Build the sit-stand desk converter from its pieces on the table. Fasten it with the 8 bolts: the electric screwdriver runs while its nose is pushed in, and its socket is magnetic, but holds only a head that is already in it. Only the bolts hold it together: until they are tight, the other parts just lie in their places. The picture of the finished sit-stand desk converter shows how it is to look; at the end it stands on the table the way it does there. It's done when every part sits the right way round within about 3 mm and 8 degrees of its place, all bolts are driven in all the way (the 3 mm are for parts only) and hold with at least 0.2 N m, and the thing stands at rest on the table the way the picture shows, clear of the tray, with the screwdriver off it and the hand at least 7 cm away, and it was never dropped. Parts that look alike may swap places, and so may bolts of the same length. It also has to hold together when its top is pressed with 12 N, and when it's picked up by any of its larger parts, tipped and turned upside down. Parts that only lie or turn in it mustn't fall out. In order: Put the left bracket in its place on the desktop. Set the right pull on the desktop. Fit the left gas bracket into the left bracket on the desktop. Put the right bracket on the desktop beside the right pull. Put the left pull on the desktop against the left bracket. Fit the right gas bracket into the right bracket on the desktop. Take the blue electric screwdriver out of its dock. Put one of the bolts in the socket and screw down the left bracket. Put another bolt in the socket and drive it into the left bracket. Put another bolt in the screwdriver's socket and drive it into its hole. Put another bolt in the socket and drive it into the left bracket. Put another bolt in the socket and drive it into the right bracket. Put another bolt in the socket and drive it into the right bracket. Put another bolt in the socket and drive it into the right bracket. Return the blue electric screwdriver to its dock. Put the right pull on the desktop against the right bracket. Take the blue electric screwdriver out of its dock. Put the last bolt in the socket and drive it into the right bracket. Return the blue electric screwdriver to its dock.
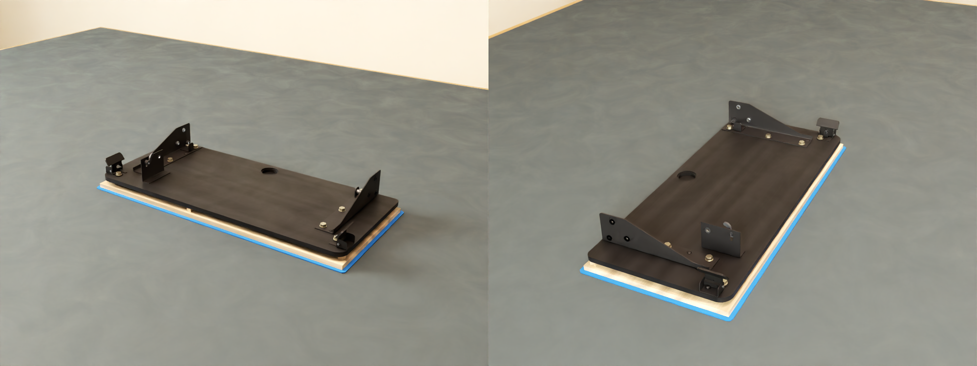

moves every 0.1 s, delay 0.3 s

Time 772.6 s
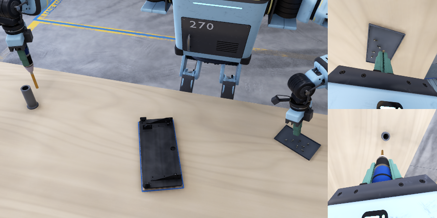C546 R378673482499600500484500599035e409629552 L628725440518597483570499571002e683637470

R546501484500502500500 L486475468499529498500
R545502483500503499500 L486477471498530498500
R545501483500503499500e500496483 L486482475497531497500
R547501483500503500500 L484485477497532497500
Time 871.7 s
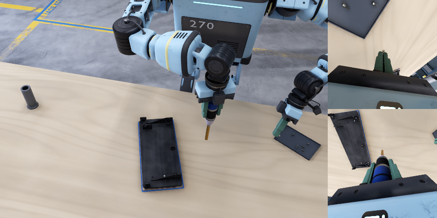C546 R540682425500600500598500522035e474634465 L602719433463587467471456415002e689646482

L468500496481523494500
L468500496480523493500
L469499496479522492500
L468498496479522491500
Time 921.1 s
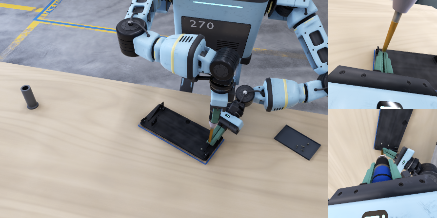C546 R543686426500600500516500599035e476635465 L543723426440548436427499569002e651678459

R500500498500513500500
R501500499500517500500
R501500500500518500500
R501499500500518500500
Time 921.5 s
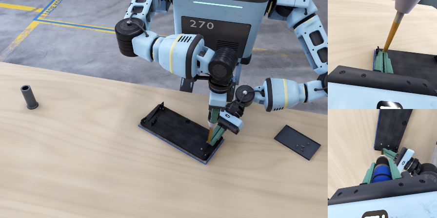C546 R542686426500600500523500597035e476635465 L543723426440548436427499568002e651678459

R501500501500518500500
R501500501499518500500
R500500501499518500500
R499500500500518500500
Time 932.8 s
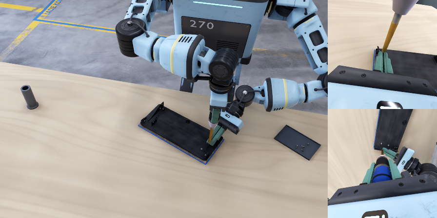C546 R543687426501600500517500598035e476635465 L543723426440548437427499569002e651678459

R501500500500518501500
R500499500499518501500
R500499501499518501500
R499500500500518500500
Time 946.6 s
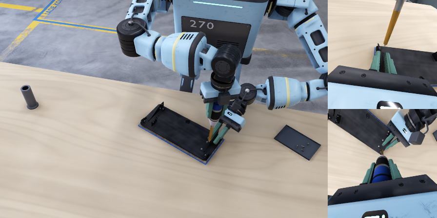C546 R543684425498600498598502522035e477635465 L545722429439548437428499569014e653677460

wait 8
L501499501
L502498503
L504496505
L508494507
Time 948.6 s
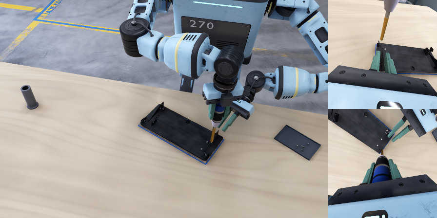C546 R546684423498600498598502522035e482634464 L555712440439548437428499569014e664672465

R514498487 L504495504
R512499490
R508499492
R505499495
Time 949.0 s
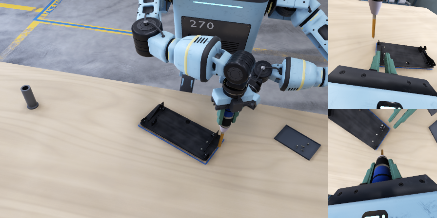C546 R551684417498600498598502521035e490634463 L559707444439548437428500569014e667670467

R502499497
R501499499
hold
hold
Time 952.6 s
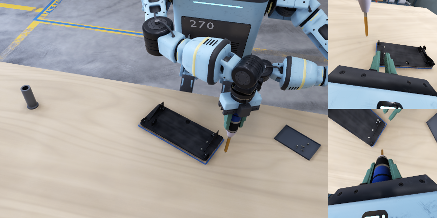C546 R555684413498600498598502522035e497633464 L559707444439548437428499569014e668670467

hold
hold
hold
hold
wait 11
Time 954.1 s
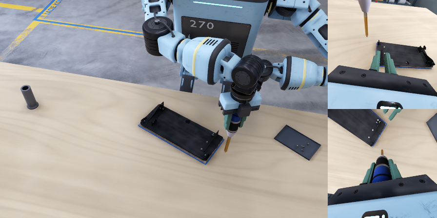C546 R555684413498600498598502521035e497633464 L559707444439548437428499569014e668670467

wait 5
R497499501
R493500503
R487501505500500499500 L500500500
R481501508
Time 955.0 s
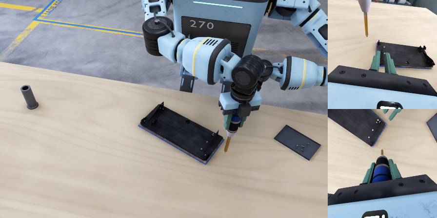C546 R555684413498600498598502522035e496633464 L559707444439548437428499569014e668670467

R477503510501500499500
R475506510501500499500
R478509509501500499500
R482511508
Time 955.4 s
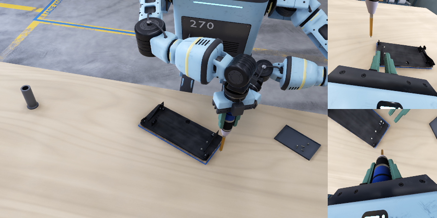C546 R550684416499600498598502522035e489634464 L559707444439548437428499569014e668670467

R488512506
R494511504
R498509502
R500506500
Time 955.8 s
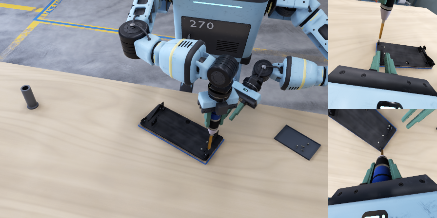C546 R540688420500600499598500522035e477637465 L559707444439548437428499569014e668670467

R501503499
R501501500
hold
hold
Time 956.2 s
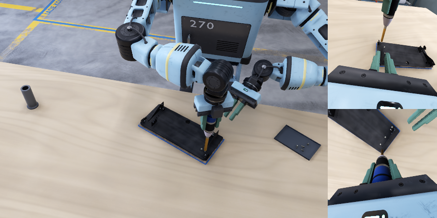C546 R539693420500600499598500522035e476640466 L559707444439548437428499569014e668670467

hold
hold
hold
hold
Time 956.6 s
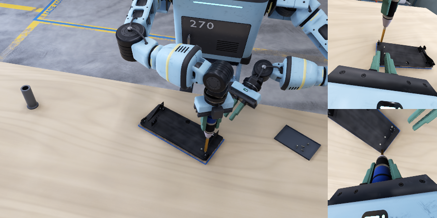C546 R539694421500600499598500522035e476640466 L559707444439548437428499569014e668670467

hold
hold
hold
hold
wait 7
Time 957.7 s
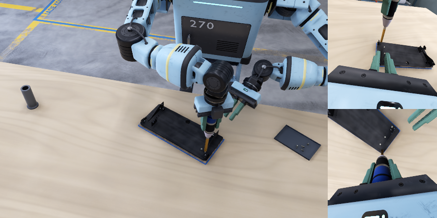C546 R539693420500600499598500522035e476640466 L559707444439548437428499569014e668670467

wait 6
R500501500
R500503500
R500505500
R500506500
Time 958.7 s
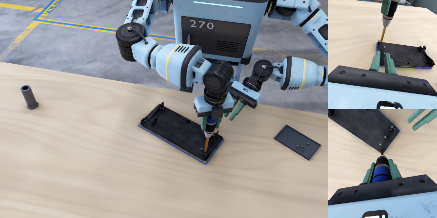C546 R539694420500600499598500522035e476640466 L559707444439548437428499569014e668670467

R500505500
R500504500
R500502500
R500501500
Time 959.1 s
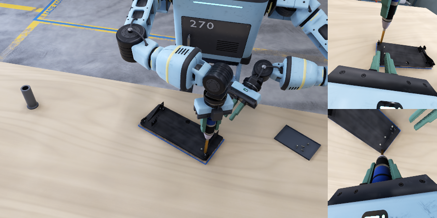C546 R539696420500600499598500522035e476641466 L559707444439548437428499569014e668670467

R501500500
hold
R500500501
hold
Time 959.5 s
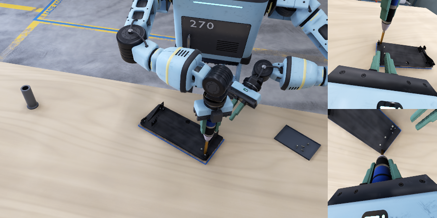C546 R539697420500600499598500522035e476642466 L559707444439548437428499569014e668670467

R499500501
R499500500
hold
R499500499
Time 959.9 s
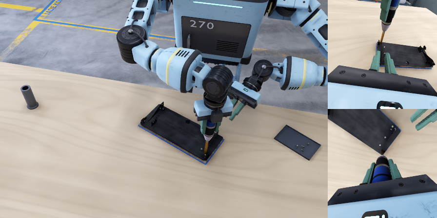C546 R539698421500600499598500522035e476642466 L559707444439548437428499569014e668670467

R500500499
R501500499
hold
R501500500
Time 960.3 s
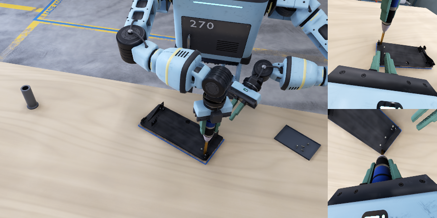C546 R539698420500600499598500522035e476642466 L559707444439548437428499569014e668670467

R501500501
hold
R500499501500500499500
hold
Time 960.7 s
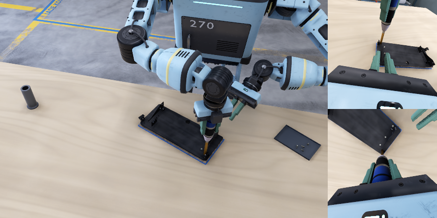C546 R539698420500600499598500522035e476642466 L559707444439548437428499569014e668670467

R499499501
hold
R500500500
hold
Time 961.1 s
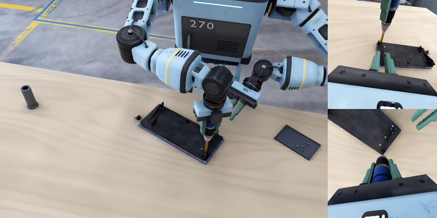C546 R539698420500600499598500522035e475643466 L559707444439548437428499569014e668670467

hold
hold
hold
hold
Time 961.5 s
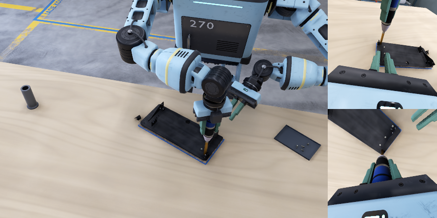C546 R539698420501600499598500522035e475643466 L559707444439548437428499569014e668670467

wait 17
R500501500
R500502500
R501503500
R501504500
hold
R500503500
R500504500
hold
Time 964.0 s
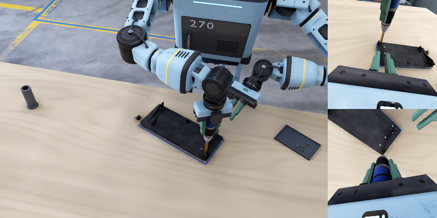C546 R539699420500600499598500522035e476643466 L559707444439548437428499569014e668670467

hold
hold
R500504500
hold
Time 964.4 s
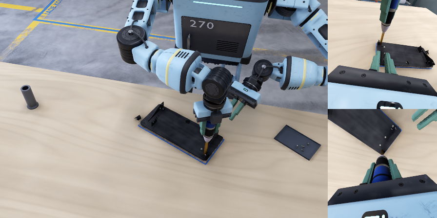C546 R539699420500600499598500522035e476643466 L559707444439548437428499569014e668670467

R500504500
hold
R500504500
hold
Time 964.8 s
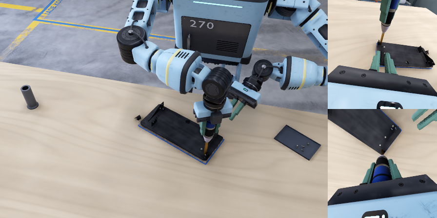C546 R539699420500600499598500522035e476643466 L559707444439548437428499569014e668670467

R500504500
hold
R500504500
hold
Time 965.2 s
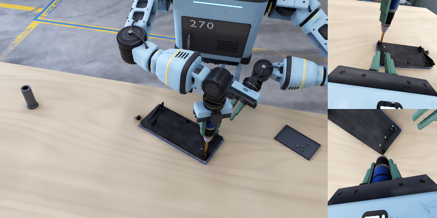C546 R539700420500600499598500522035e476643466 L559707444439548437428499569014e668670467

R500504500
hold
R500504500
hold
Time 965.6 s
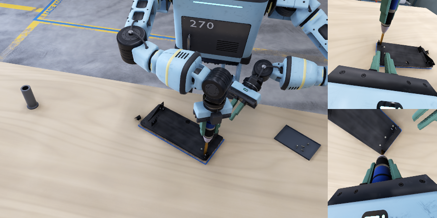C546 R539700420500600499598500522035e476643466 L559707444439548437428499569014e668670467

R500504500
hold
R500505500
hold
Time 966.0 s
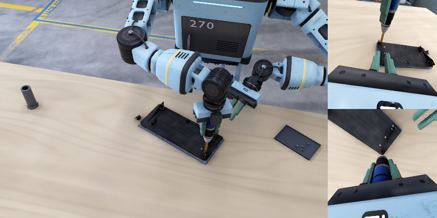C546 R539700420500600499598500522035e476643466 L559707444439548437428499569014e668670467

hold
R500503500
hold
hold
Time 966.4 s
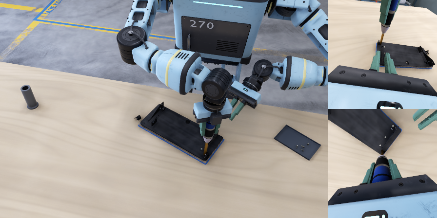C546 R539700420500600499598500522035e476643466 L559707444439548437428500569014e668670467

hold
Re500507501
hold
R500504500
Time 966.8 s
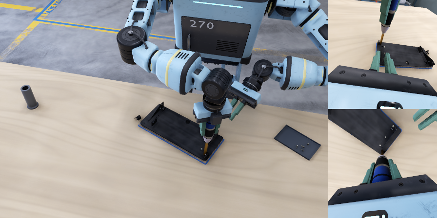C546 R539700420500600499598500522035e476643466 L559707444439548437428499569014e668670467

R500504500
hold
hold
hold
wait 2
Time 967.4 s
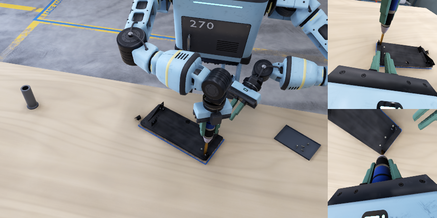C546 R539700420500600499598500522035e476645466 L559707444439548437428500569014e668670467

hold
R500505500
hold
R500504500
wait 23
R500503500
R500502501
R500501501
R500500500
R500498500
R500497500
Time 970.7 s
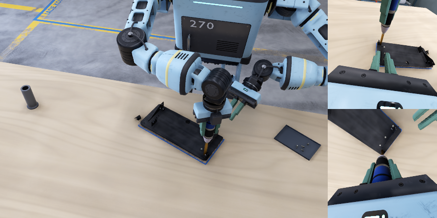C546 R539700420500600498598500522035e476645466 L559707444439548437428499569014e668670467

R500497501
R500496501
R500495500
hold
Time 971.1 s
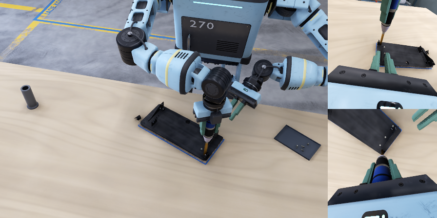C546 R539699420501600499598500522035e475644466 L559707444439548437428499569014e668670467

hold
hold
hold
hold
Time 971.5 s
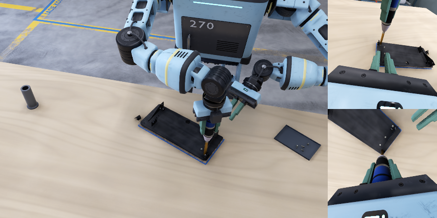C546 R539698420501600499598500522035e475644466 L559707444439548437428500569014e668670467

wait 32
R500498500
R500497500
R501495500
R501495501
hold
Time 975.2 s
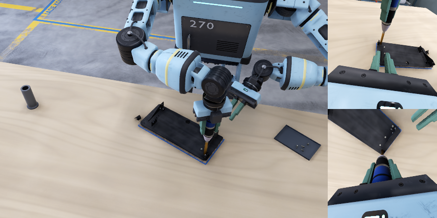C546 R539698420501600499598500522035e475644466 L559707444439548437428499569014e668670467

R500498500
hold
hold
hold
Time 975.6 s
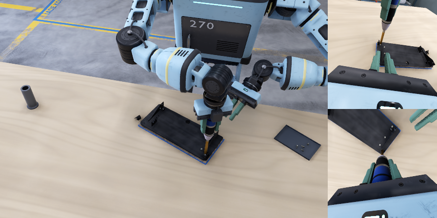C546 R539697420501600499598500522035e476643466 L559707444439548437428499569014e668670467

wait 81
L500500500500500500503
R500497500 L503501500502500500500
R500494500 L507503499505499501495
R500489501500499500500 L514505498510497501500
R500486502500496500500 L522507497515495501500
R502484505500492500500 L531509495521492501500
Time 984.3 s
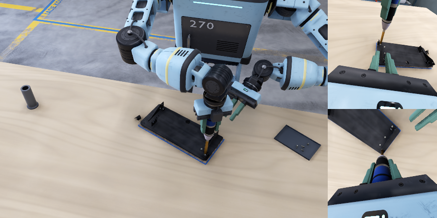C546 R539697420501600499598500522035e476643466 L560707444439549438428499569017e668670467

R504485508500487500500 L539513495526490501500
R506488512500481501500 L543513495528489500500
R507493515500476501500 L544512495529487499500
R508497517500472500500 L543511495528486498500
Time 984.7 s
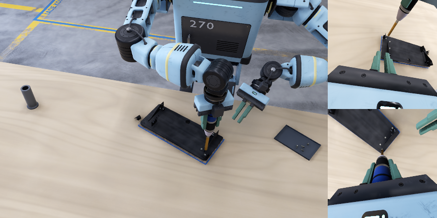C546 R539691422501600499596500528035e475640466 L569710443443562446423482561012e676662470

R508499518500471499500 L543510495527485497500
R509499519500471500500 L544508496527483495500
R509500518500471500500 L546506496526483494500
R508499518501470500500 L546505496525483492500
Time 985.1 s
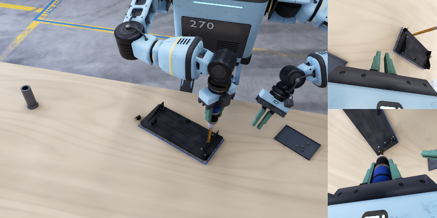C546 R542688428500600499580501559035e474638466 L588716440452581466413463533012e685647476

R507499517501470500500 L544504496525482491500
R507501516500471500500 L542506495523482490500
R507503516500473500500 L541511496521482488500e495499491
R505506514500478500500 L535513496518484489500
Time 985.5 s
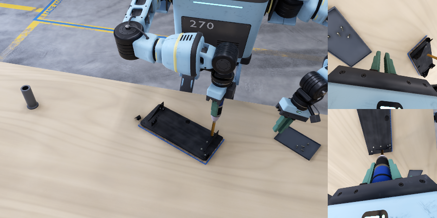C546 R546688437501600500541500591035e474638466 L611719437468595493406467490012e689640480

R504508511500483500500 L529513496514488490500
R502512508500489500500 L522512497510491492500
R501512504500494500500 L513508498506494495500
R500510502 L507504499503497497500
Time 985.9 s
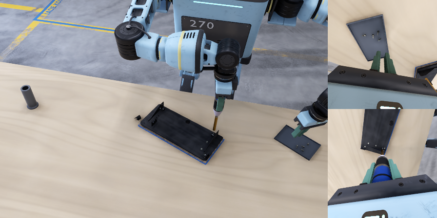C546 R549690443501600499507500600035e475639466 L626722435481597513409487461012e688640478

R500507500
R500505500 L500500500
hold
R500500501
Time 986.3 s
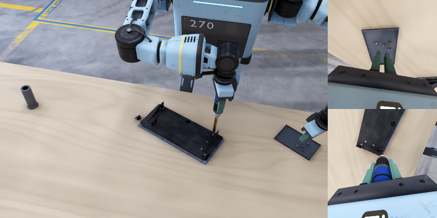C546 R550695445501600500496500600035e475642466 L632726434487597522412499452012e686642475

hold
hold
hold
hold
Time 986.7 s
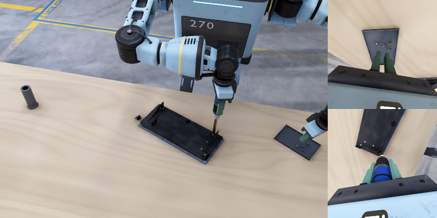C546 R550697445501600500496500600035e475643466 L633726434487597522412500452012e686642475

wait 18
R500500500
R500501500
R500502500
R500503501
R500503501
R500502500
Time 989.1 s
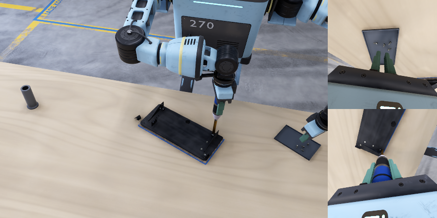C546 R549698445501600500496500600035e475643466 L632726434487597522412500452012e686642475

hold
R501501500
R501500500
hold
R499499500
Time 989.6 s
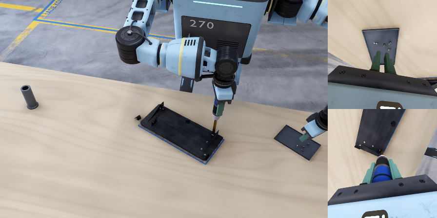C546 R550699445501600500496500600035e475643467 L632726434487597522412500452012e686642475

hold
hold
R500500499 L500500500
R501500499
R502499500
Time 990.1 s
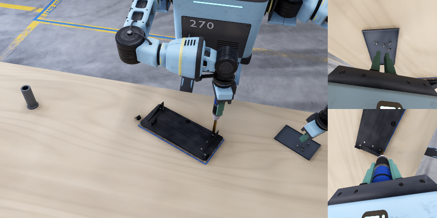C546 R549699445501600500496500600035e474643467 L632726434487597522412500452012e686642475

hold
R500500501
R499500501
R498500501500499499500
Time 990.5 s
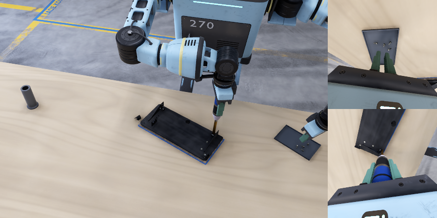C546 R550699445501600500496500600035e475643466 L632726434487597522412500452012e686642475

R498500500501493500500
R499500499501487500500
R500500499500483501500
R501500500500482501500
